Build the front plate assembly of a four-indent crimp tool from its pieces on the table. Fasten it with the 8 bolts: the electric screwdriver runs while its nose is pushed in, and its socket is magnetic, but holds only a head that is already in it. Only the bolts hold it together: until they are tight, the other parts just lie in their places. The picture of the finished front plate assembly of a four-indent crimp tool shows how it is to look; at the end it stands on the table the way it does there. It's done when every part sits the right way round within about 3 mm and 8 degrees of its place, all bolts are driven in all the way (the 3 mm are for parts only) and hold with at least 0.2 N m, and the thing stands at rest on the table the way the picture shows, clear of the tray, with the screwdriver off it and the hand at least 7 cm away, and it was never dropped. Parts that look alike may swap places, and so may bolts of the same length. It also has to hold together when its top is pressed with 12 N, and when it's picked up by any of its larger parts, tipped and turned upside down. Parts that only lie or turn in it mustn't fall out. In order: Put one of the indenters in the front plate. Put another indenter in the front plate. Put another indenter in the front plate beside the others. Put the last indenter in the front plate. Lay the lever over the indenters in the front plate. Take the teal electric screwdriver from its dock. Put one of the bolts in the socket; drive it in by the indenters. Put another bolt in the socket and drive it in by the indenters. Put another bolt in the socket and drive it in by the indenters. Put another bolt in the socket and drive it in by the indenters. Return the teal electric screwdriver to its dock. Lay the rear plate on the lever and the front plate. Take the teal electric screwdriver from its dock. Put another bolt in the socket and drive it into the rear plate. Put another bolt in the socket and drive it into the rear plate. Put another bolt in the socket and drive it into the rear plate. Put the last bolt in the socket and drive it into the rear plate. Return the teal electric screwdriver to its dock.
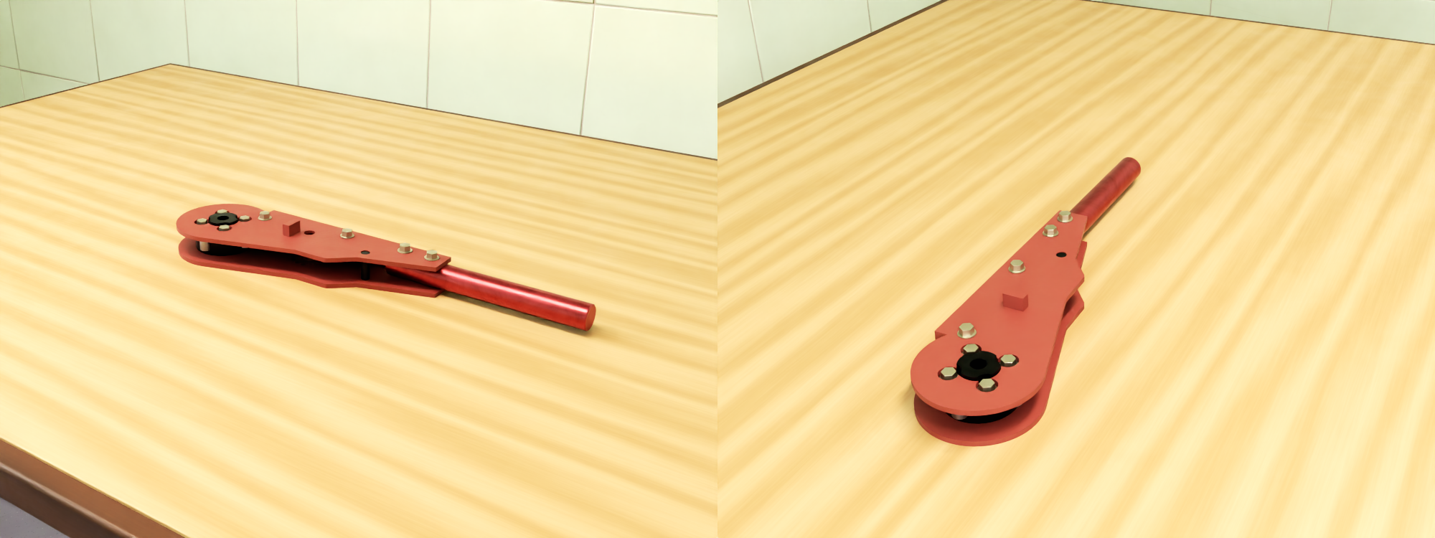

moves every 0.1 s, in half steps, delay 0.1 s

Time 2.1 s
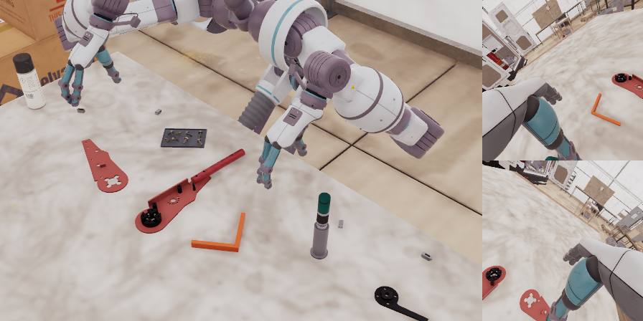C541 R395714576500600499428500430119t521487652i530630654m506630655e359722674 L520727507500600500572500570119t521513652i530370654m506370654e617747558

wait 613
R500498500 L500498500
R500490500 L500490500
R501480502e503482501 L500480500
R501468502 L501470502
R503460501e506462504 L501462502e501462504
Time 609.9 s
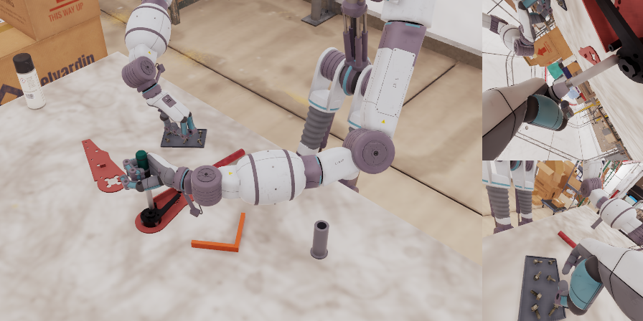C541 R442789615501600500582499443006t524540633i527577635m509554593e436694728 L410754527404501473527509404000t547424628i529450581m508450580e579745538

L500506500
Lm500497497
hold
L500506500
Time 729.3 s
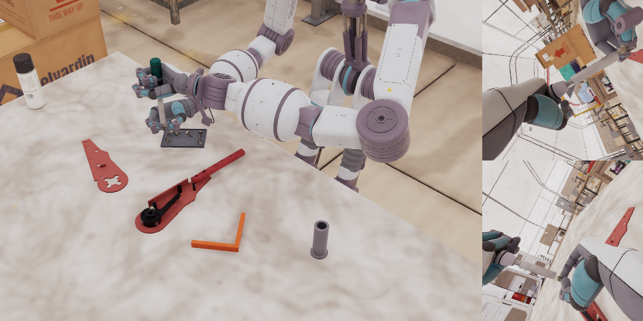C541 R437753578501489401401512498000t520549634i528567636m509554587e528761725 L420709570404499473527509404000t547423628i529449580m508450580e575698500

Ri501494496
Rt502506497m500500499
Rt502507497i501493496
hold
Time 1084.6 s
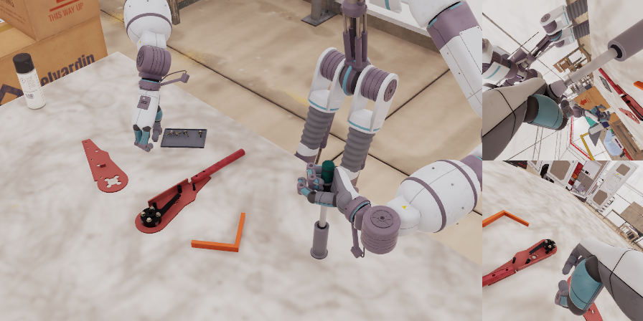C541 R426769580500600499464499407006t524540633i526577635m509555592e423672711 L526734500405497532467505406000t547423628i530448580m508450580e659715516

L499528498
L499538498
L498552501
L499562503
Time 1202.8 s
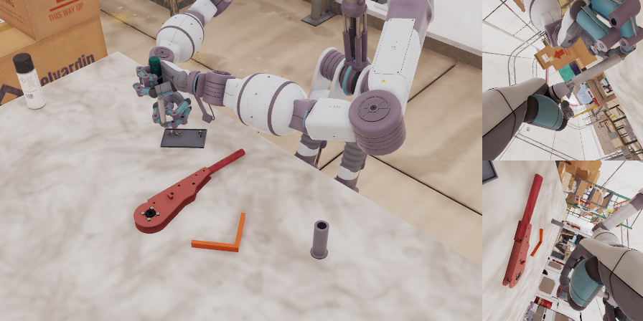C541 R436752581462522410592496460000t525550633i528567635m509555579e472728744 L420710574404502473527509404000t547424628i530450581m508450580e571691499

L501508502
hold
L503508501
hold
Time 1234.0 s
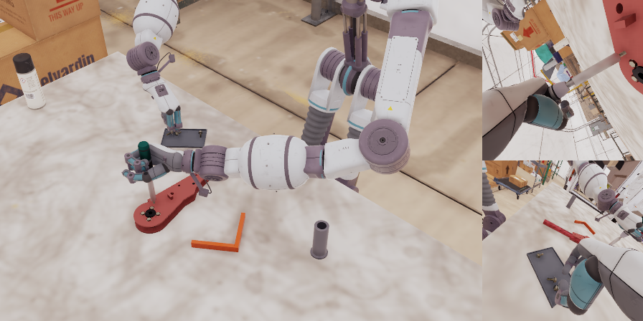C541 R435789627501600499549499413005t524540633i526577636m509554593e446691748 L414750528414501449551508415000t547423628i530450581m508450580e581719511

L500504500
L500504500
hold
L500502500
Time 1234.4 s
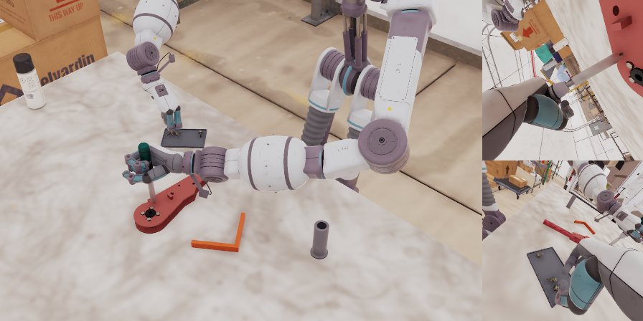C541 R435789627501600499549499413005t524540633i526577636m509554593e446691748 L414751528414501449551508415000t547423628i530450581m508450580e581719511

L500502500
hold
L500504500
hold
L500500500
hold
Lm499498498
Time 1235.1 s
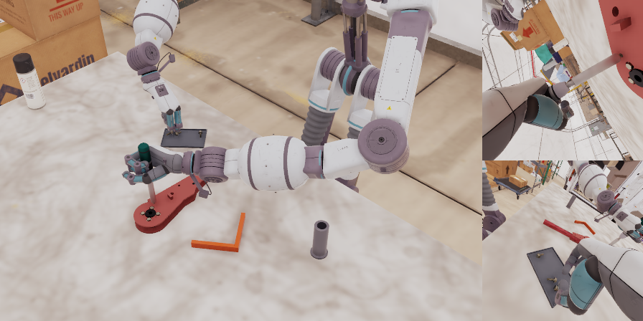C541 R435789628501600499549499413005t524540633i526577636m509554593e446691748 L414752528414502449551508415000t547423628i530450581m508450580e581719511

hold
hold
Lm500498498
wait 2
L503500501
L503504501499500503500
L502506499m501498498
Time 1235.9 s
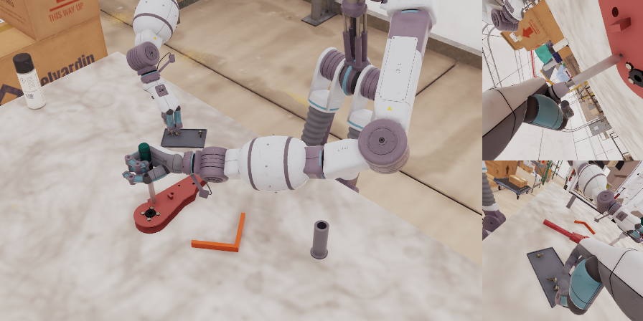C541 R435789627501600499549499413005t524540633i526577636m509554593e446691748 L414752528414501449551508415000t547423628i530450581m507450580e581719511

L500508500i501492493
L498508501
L498510501
L500510500499500503500
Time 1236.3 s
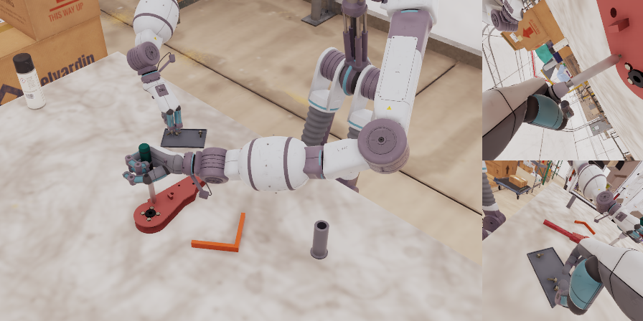C541 R435789628501600499549499413005t524540633i526577636m509554593e446691748 L414752528414501449551508414000t547423628i530450581m508450580e581719511

L500508500
L500508500
hold
hold
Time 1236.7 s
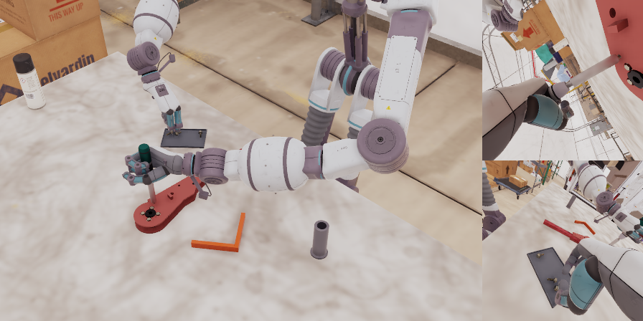C541 R435789628501600499549499413005t524540633i526577636m509554593e446691747 L414753528414501449551508414000t547423628i530450580m508450580e580719511

L500508500
hold
L500508500m500498498
hold
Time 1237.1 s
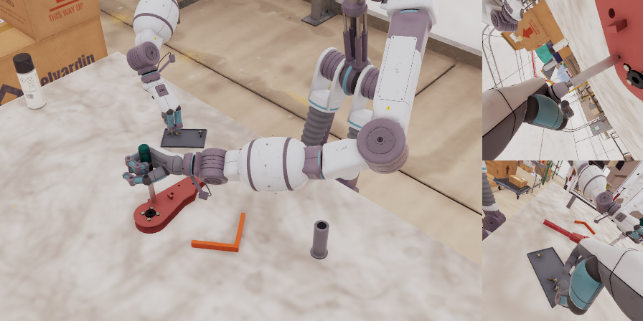C541 R435789628501600499549499413005t524540633i526577636m509554593e446691747 L414753528414501449551508414000t547423628i530450580m508450580e580719511

hold
hold
L500508500
hold
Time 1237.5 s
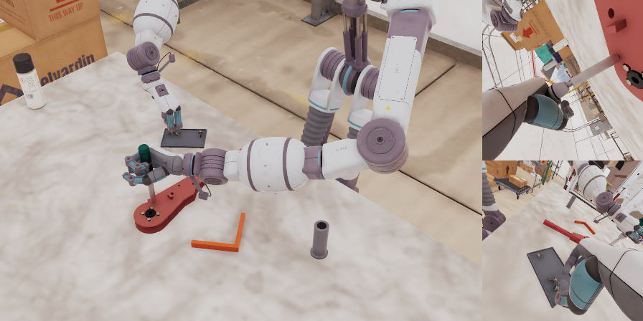C541 R435789628501600499549499413005t524540633i526577636m509554593e446691748 L414753528414501449551508414000t547423628i530450580m508450580e580719511

Lm500499498
hold
L502508499
hold
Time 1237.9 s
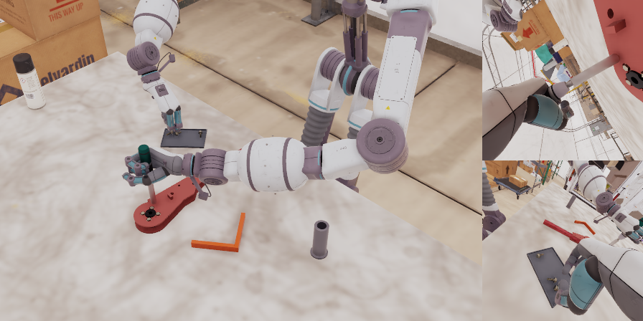C541 R435789628501600499549499413005t524540633i526577636m509554593e446691748 L414753528414501449551508414000t547423628i530450580m508450580e580719511

hold
L500508500i501491494
hold
hold
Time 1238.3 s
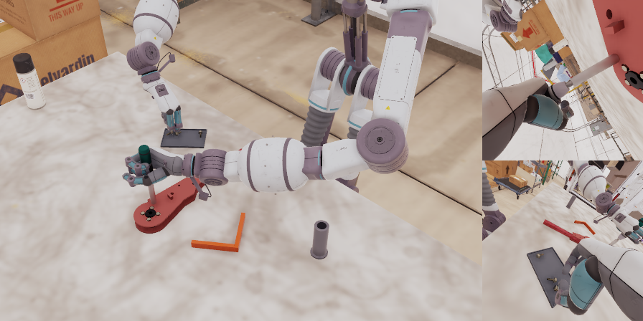C541 R435789628501600499549499413005t524540633i526577636m509554593e446691748 L414753528414501449551508414000t547423628i529450580m508450580e580719511

hold
L502506499i502492494
hold
hold
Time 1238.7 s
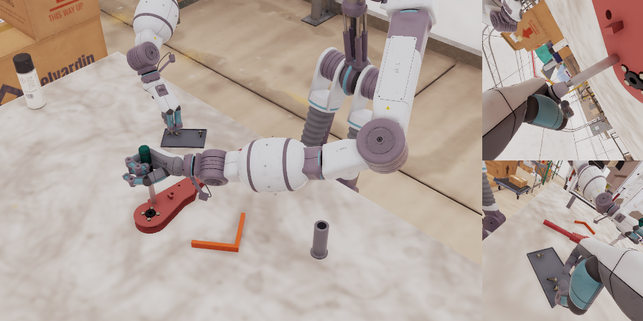C541 R435789628501600499549499413005t524540633i526577636m509554593e446691748 L414754528414501449551508415000t547423628i530450580m508450580e580719511

L501508502m500498499
hold
hold
hold
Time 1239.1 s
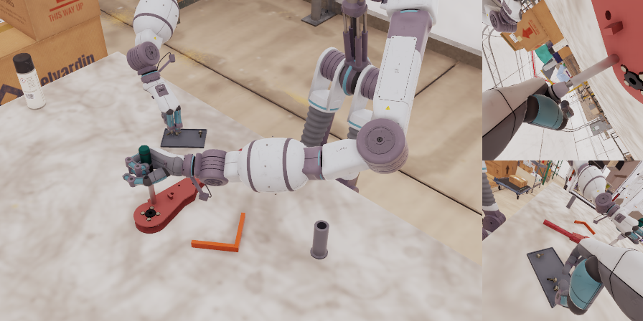C541 R435789628501600499549499413005t524540633i526577636m509554593e446691747 L414754528414501449551508414000t547423628i530450581m508450580e580719511

L502508499m500499498
hold
hold
hold
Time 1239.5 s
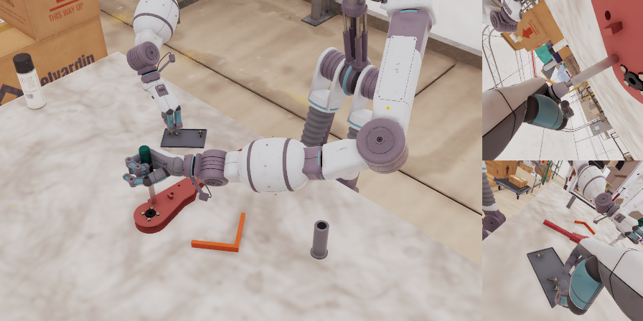C541 R435789628501600499549499413005t524540633i526577636m509554593e446691748 L414754528414501449551508414000t547423628i530450581m507450580e580719511

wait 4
L501506502
L500502500498500501500
L500500500
L500498500500500500500
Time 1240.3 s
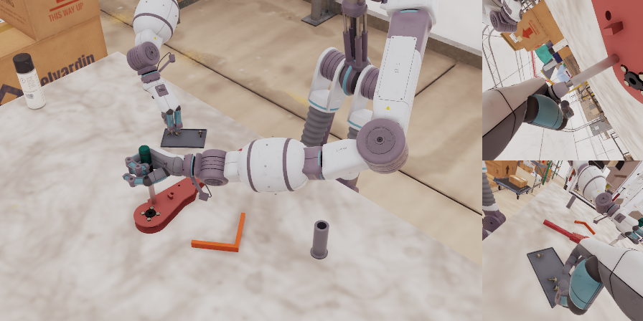C541 R435789628501600499549499413005t524540633i526577636m509554593e446691748 L414753528414501449551508414000t547423628i530450581m508450580e580719511

hold
hold
hold
L501506502
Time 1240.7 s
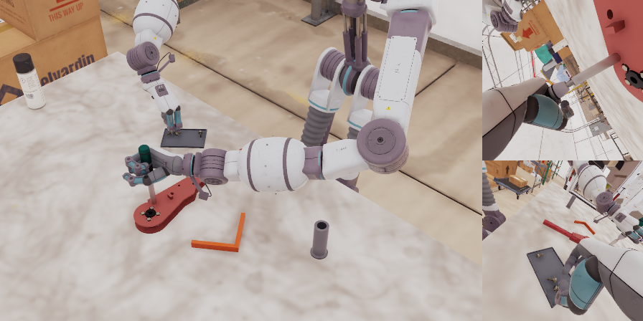C541 R435789627501600499549499413005t524540633i526577636m509554593e446691748 L414753528414501449551508414000t547423628i530450581m508450580e580719511

L501510502499500503500
L500512500
L500512500i501491494
hold
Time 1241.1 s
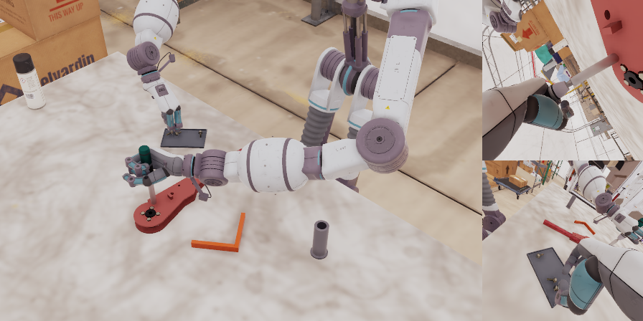C541 R435789628501600499549499413005t524540633i526577636m509554593e446691748 L414754528414501449551508414000t547423628i530450580m507450580e580719511

L501508502499500503500
L500506500
hold
hold
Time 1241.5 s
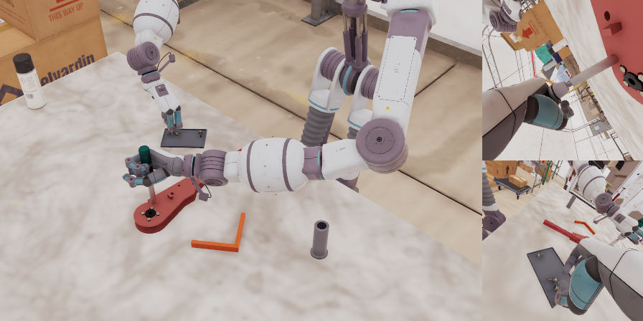C541 R435789628501600499549499413005t524540633i526577636m509554593e446691747 L414754528414501449551508414000t547423628i530450580m507450580e580719511

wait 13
Lm501500498
hold
hold
hold
Lm500499498
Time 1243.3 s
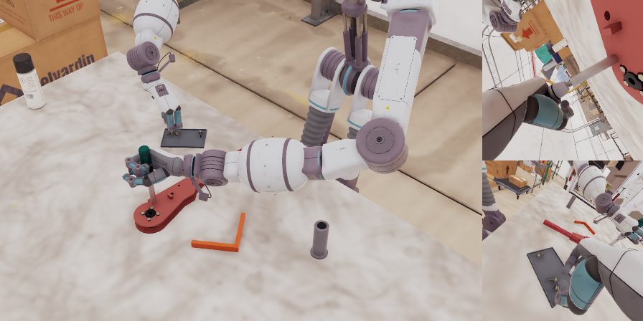C541 R435789628501600499549499413005t524540633i526577636m509554593e446691748 L414754528414501449551508414000t547423628i530450580m508450580e580719511

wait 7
Lm499499498
hold
hold
hold
hold
hold
Lm501499498
hold
hold
hold
hold
Li502492493
hold
hold
Lm500499499
hold
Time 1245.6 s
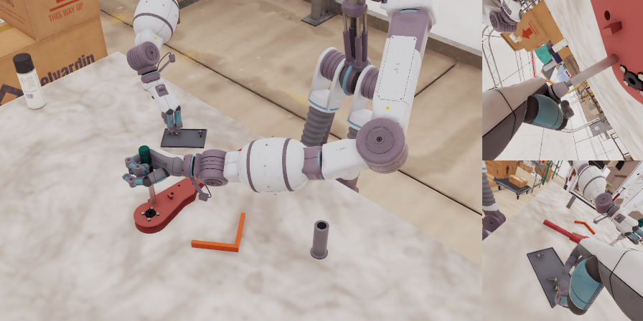C541 R435789628501600499549499413005t524540633i526577636m509554593e446691748 L414754528414501449551508414000t547423628i530450580m508450580e580719511

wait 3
Li501491494
hold
L501504502
L501500502
L500498500500500500500
L500500500
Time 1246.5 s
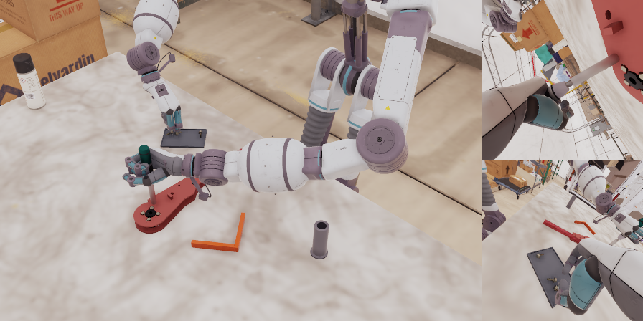C541 R435789628501600499549499413005t524540633i526577636m509554593e446691748 L414754528414501449551508414000t547423628i530450580m508450580e580719511

L500500500
L501502502
L503504501
L501508502499498503500
L500510500
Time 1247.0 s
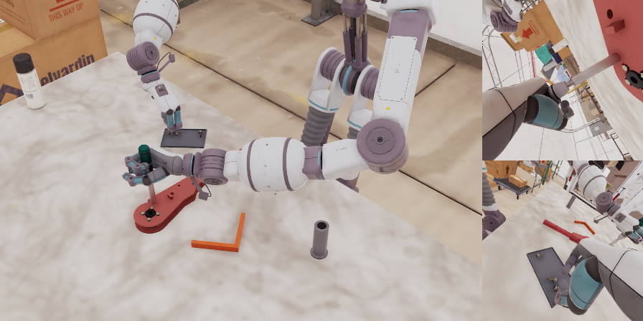C541 R435789627501600499549499413005t524540633i526577636m509554593e446691748 L414753528414501449551508414000t547423628i530450580m508450580e580719511

L500510500m499499498
L502508499
hold
L500506500m500499498
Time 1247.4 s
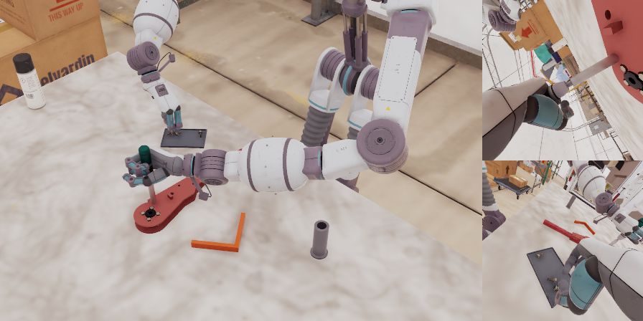C541 R435789628501600499549499413005t524540633i526577636m509554593e446691748 L414754528414501448552508415000t547423628i530450580m507450580e580720512

hold
hold
Lm501499498
hold
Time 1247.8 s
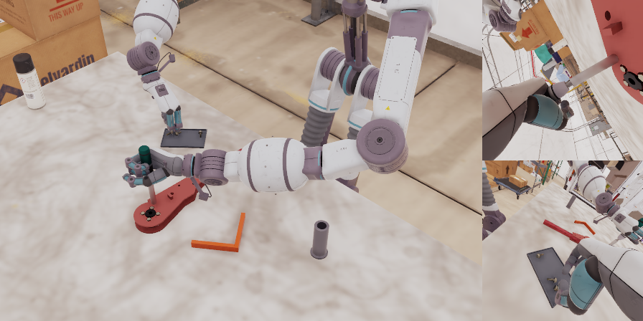C541 R435789628501600499549499413005t524540633i526577636m509554593e446691747 L414754528414501448551508415000t547423628i530450580m507450580e580719512

hold
hold
hold
hold
hold
Lm500499499
hold
hold
hold
hold
hold
hold
hold
Lm500500498
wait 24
Lm500499499
hold
hold
Li502491494
hold
hold
hold
hold
hold
hold
hold
hold
hold
hold
hold
hold
hold
Lm500500498
hold
hold
hold
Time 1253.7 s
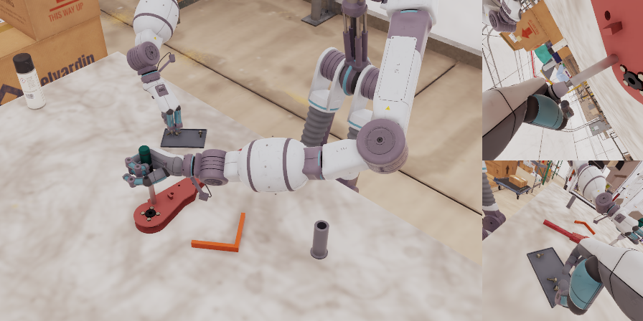C541 R435789628501600499549499413005t524540633i526577636m509554593e446691748 L414754528414501449551508415000t547423628i530450580m508450580e580719512

hold
Li501491495
hold
hold
hold
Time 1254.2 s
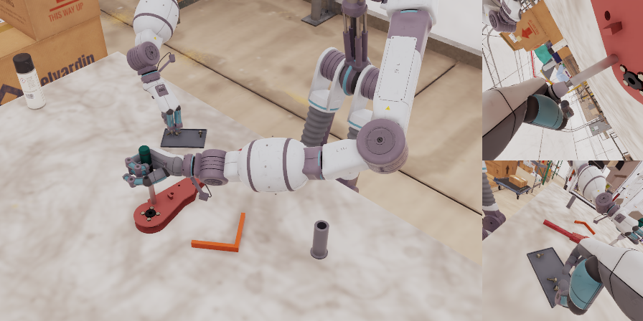C541 R435789628501600499549499413005t524540633i526577636m509554593e446691748 L414754528414501449551508415000t547423628i530449580m508450580e580719512

Li501491494
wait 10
Li502491494
hold
Lm500499499
hold
hold
hold
hold
R504506500500496500500 L501502502
R511514502500490500500 L501496502
R518522502500486500500 L501492502
R519526504500484500500 L501486502
R516528503500488500500 L501478502
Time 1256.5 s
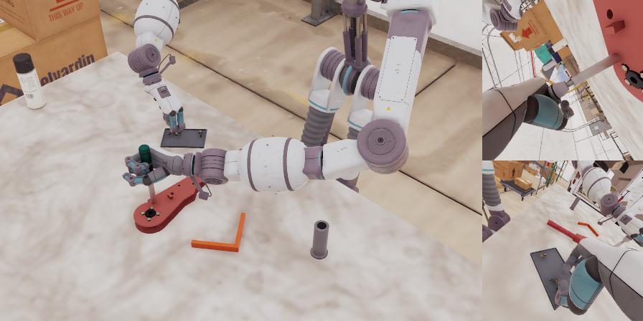C541 R438792628501600499555499416005t524540633i526577636m509554593e447694746 L414753528414501449551507414000t547423628i530449580m508450580e581720511

R510526503 L501466502
R505524502502498499500 L501466502m500500498
R503520501 L501476502
R502514499 L500486500
